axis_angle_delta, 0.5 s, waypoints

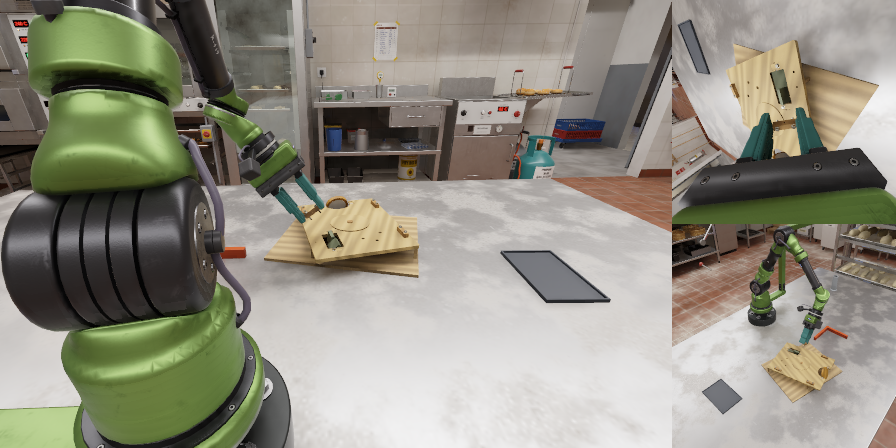R 371 -87 90, 3 -57 -82, -11 81 -57, 34. Camera -174 -122 314, 90 -2 -43, -3 -100 -1

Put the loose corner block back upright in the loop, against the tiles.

position: -0.8 0.1 0.1; rotation: 0.26 -0.53 -0.81 19.5; gripper: 3.1
